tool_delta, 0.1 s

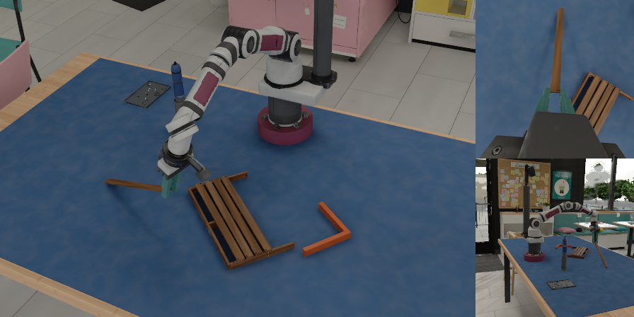R -225 1003 1172, -25 94 25, 68 -2 74, 18. Camera 1130, -3 61 79, 100 6 0

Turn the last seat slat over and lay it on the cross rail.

R467498540501470501482
